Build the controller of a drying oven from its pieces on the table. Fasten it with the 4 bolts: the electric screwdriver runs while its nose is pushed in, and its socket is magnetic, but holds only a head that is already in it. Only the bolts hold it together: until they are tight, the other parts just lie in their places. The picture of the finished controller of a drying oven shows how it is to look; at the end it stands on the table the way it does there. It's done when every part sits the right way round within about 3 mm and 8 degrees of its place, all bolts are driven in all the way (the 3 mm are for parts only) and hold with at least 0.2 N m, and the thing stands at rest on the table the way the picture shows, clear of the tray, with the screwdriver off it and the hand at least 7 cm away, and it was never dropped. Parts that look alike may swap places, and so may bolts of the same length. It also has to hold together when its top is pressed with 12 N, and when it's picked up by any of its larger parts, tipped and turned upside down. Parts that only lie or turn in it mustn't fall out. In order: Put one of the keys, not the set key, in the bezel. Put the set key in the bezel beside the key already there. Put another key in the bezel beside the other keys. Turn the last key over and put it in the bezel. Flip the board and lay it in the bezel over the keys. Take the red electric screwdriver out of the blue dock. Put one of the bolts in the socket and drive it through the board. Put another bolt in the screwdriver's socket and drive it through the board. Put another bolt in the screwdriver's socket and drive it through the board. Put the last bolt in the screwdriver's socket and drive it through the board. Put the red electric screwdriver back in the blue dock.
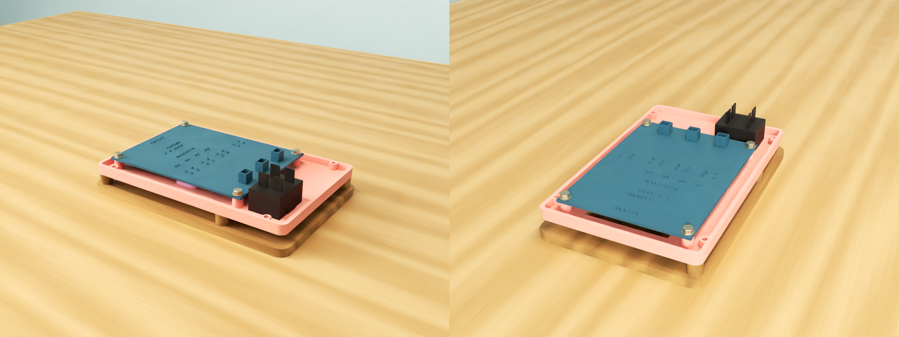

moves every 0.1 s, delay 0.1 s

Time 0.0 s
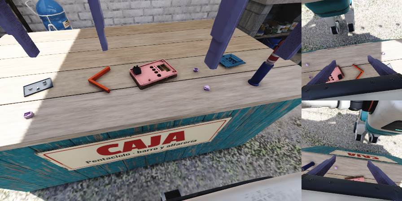C550 R544529294501600501402501482128e609497281 L461533309500600500402499481128e407500270

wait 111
R500499500 L500499500
R500494500 L500494500
R500488500e500487500 L500488500e500487500
R500482500e501479500 L500482500e498479500
R500477500e502474501 L500476500e498475501
R500473500e501472501 L500473500e499472501
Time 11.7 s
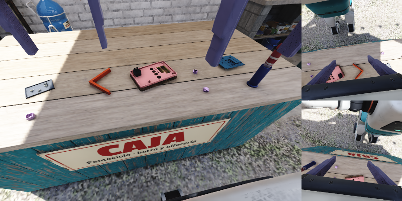C550 R544528294501600501402501482128e608497281 L461532309500600500402500481128e407499269

R500469500e501468501 L500469500e499468501
R500467500e502464502 L500467500e498466502
R500466500e503463504 L500466500e496464504
R500467500e504462506 L500467500e494464505
R500469499e505464508 L500470500e493465506
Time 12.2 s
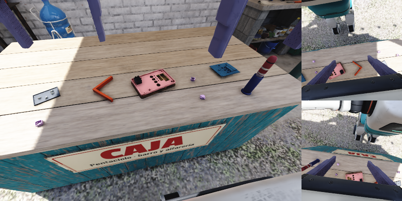C550 R544524294501600501402501482128e607493279 L461528309500600500402500481128e409496268

R500473500e506467511 L500473500e491467508
R501478500e506471513 L501477501e490471509
R501484500e507476514 L501483501e490476510
R500490500e506483514 L501490500e490483509
R500495501e506489511 Le491491508
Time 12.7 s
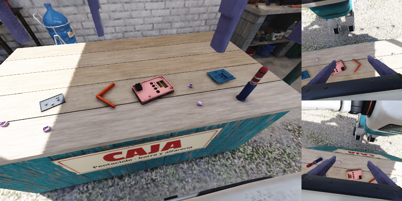C550 R544523294501600501402501482128e607492279 L461527309500600500402500481128e409495268

Re505494507
hold
hold
hold
hold
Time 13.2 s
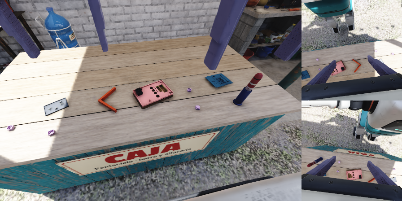C550 R544530294501600501402501482128e609498281 L461534309499600500402499481128e407500269

L500499500
hold
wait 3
R501500499 L501500501 B500500493
R506500497500502500500 L507500503500502500500 B500500478
R514500494500505500500e512500488 L516500506500505500500 B500500461
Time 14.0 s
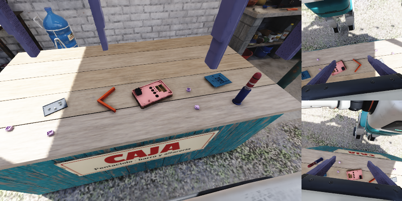C550 R544529294501600501402501482128e609497282 L461533309500600500402500481128e407499268

R519500492500506500500e516499482 L523500508500506500500 B500500448
R518500491500506500500e516500482 L523500508500506500500 B500500439
R514500491500505500500 L518500506500505500500 B500500435
R509499494500503500500e508500490 L512500504 B500500436
R503499498 L504500501 B500500443
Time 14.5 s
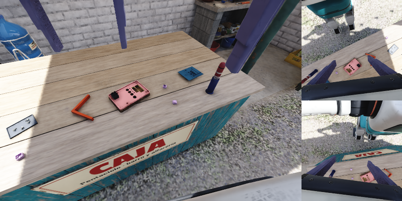C550 R552530289501600501400501492128e614498276 L471533313500600499400500491128e414499271

R496500502500498500500 L494499499501499500500 B500500455
R488500506500496500500e490499512 L485499496501497500500 B500500471
R482499509500495499500 L478500493500494500500 B501500488
R480500510500494499500e483497517 L476500491500493500500 B510500499
R483500508500494500500 L479500492500495499500 B524500502
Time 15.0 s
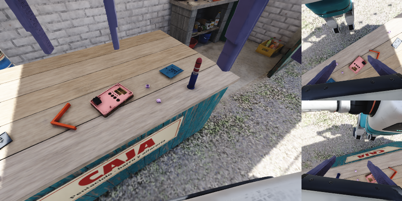C550 R547529292501600501401501486128e613497276 L465534311499600500401499485128e412499272

R490501508 L487501497499497499500 B539500501
R496501506500499500500e495503508 B547500500
B547500500
L500500500500500501500 B538500500
B522500500
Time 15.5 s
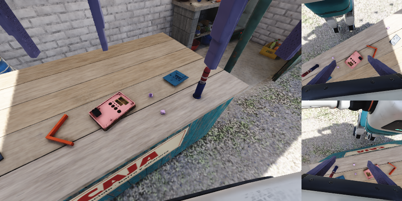C550 R544530294501600501402501482128e609497279 L461534309500600499402500481128e407500266

hold
hold
hold
hold
hold
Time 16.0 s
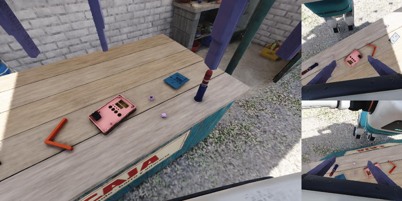C550 R544529294501600502402501482128e609498282 L461534309499600500402499481128e407500270

hold
L500500499
hold
hold
hold
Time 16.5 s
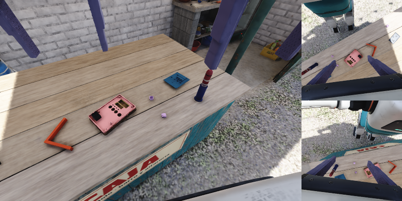C550 R544530294501600501402501482128e609498281 L461534309499600500402499481128e407500269

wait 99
L498500499500499500500
L495502497500498500500e494498495
L489504494500496500460e488496489
L484505490500494500460
L478508486500491500460e477502483
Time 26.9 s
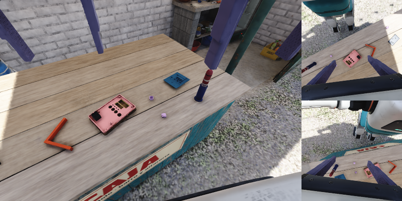C550 R544529294501600501402501482128e609498281 L457535307499600500403499477128e404499267

L470512483500488500460
L464515480500486500460
L460517480499485500460
L458519480499485500460
L459522479499485500468
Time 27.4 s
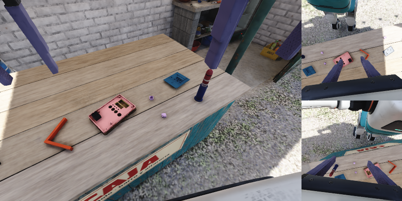C550 R544529294501600501402501482128e609498281 L439542298499600500411499454061e388504255

L460523478500484500500e471518463
L460521478500484500500
L461520479499484500500
L461522480499484500500
L460524479500484501500
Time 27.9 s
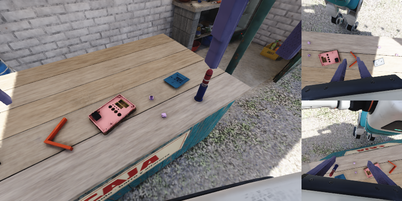C550 R544529294501600501402501482128e609498281 L417554286500600500430500429040e372515236

L459525476500485501500
L459525476499485500500
L460524478499484500500
L461523480500484500500
L461522480500484501500
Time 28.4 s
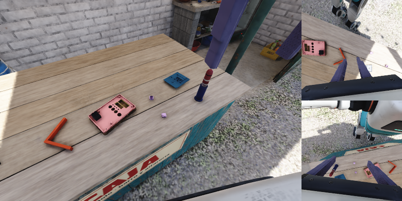C550 R544529294501600501402501482128e609498281 L395568275500600500454500411040e366527213

L461522480499484501500
L461523481499485500500
L461524482500485500500
L460524481500484501500
L459524480500484501500
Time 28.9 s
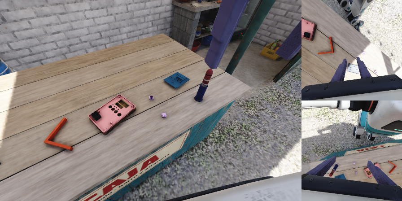C550 R544529294501600501402501482128e609497281 L373581265501600499482500402040e367535194

L459524481500484501500e507510479
L460525480500484501500
L460524478500484501500
L461525476500485500500
L461526477500485500500e505505489
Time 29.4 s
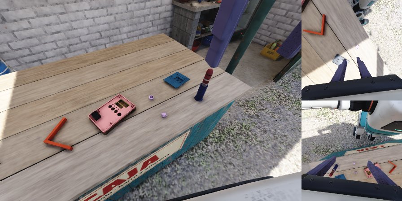C550 R544529294501600501402501482128e609497281 L351594254501600499513499401040e370539183

L461527479500484501500
L462527481500484501500
L463527481500484501500
L463526482500484501500
L464525482500485501500
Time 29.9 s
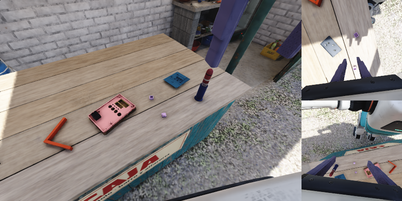C550 R544529294501600501402501482128e609497281 L330609243502600499542499409040e371540180

L467525482500486501500
L472524485500487501500
L477520489500489501500
L483515492500492501500
L488510494500495501500
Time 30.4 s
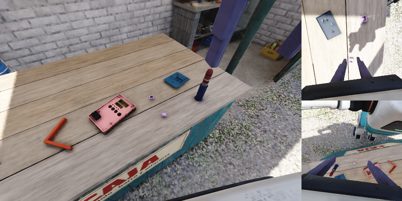C550 R544529294501600501402501482128e609497281 L314621234502600499563499422040e369538186

L493505496500497501500
hold
hold
hold
hold
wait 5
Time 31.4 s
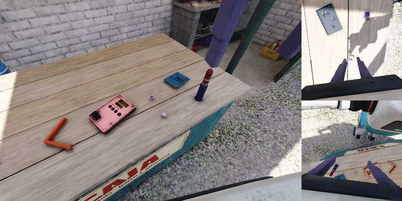C550 R544529294501600501402501482128e609497281 L311623233501600500566499424040e369538188

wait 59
L499501500
L499504500500502500500
L498508500500505500500
L496513500500507500500
L496516500500508500500
L497519499500508500500
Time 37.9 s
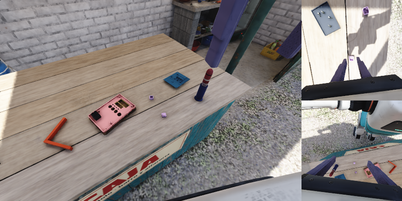C550 R544529294501600501402501482128e608497281 L310628233501600500559499420040e368538190

L498519499501507500500
L499515499
L500510499500501500500
L500506500
L499504500
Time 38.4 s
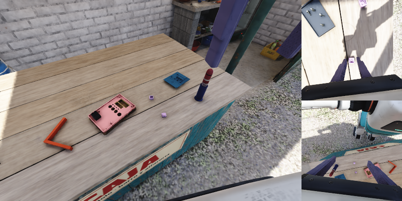C550 R544529294501600501402501482128e609497281 L310636233501600500553499415040e367538195

hold
hold
L500500500500501500460
hold
hold
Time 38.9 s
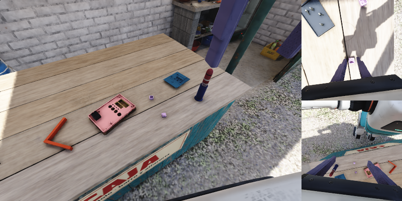C550 R544529294501600501402501482128e609497281 L309636233501600500552499415040e367538196

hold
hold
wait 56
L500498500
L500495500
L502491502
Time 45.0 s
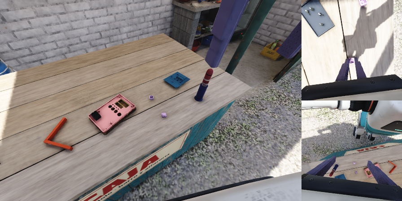C550 R544529294501600501402501482128e609497281 L309636233501600500552499415022e367538196

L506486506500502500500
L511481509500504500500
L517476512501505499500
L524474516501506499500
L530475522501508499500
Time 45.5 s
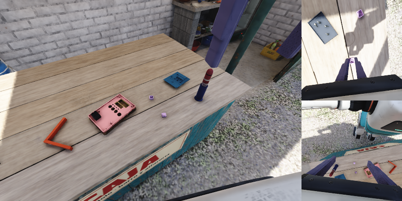C550 R544529294501600501402501482128e609497281 L315626237501600501547500412023e368538189

L535479526501510499500
L539483530501510498500
L541486531501510498500
L541488531501510498500e499502504
Re501498497 L541489531501510499500
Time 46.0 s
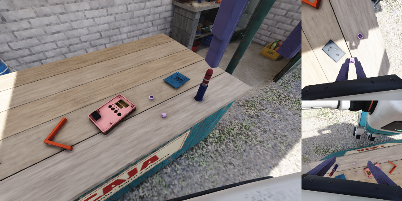C550 R544529294501600501402501482128e608497281 L336615252502600502530501404022e370537184

L542491531501510499500
L543493532502510498500
L543496532502510498500
L542497532502510499500
L542497532502510499500
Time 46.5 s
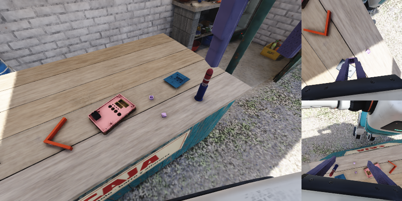C550 R544528294501600501402501482128e609496281 L359611269504600504511503401022e368537191

L542497532501510499500
L543496533501510499500
L543496534502510499500
L544498533502510499500e498494535
L543499532502510499500
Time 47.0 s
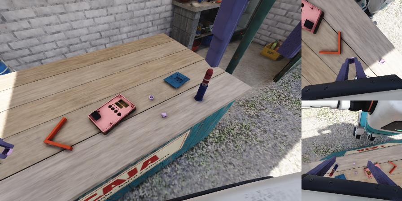C550 R544529294501600501402501482128e609497281 L383610286506600505492506400022e365536207

L543499531502510500500
L542499531502510500500e505495539
Re499503500 L540499532503511499500
L540500533503510499500e510495541
Re498503500 L542501532502510500500
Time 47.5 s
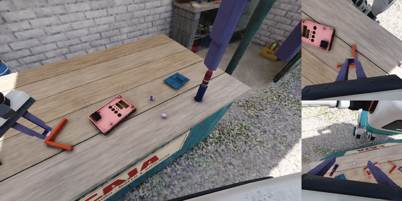C550 R544530294501600501402501482128e609496281 L406610303508599507472509404022e367534229

L543501533502510500500e517494543
L542504532502510500500
L541502534503510500500
L543507533503510499500
L543509534503510500500
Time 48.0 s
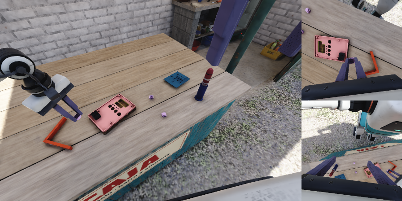C550 R544528294501600501402501482128e608496281 L430610321509599509455512412022e378532253

L542511533503510500500
L540513530503509500500
L536515527503509500500
L530516523503508500500e528508522
Re501499500 L523517518502507500500
